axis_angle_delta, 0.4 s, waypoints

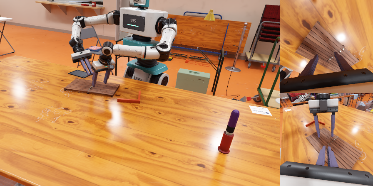R 488 -55 75, 13 77 -62, 95 -29 -16, 10. L 506 60 51, -6 -37 -93, 99 -17 0, 71. Base. Camera 1262 975 570, -71 -55 -44, -64 77 7

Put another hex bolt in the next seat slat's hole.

right position: -2.0 -6.2 -0.7; rotation: -0.82 0.46 -0.32 28.5
left position: 0.0 0.0 0.0; rotation: 0.76 -0.65 0.03 0.1
base: 0.0 0.0 0.0
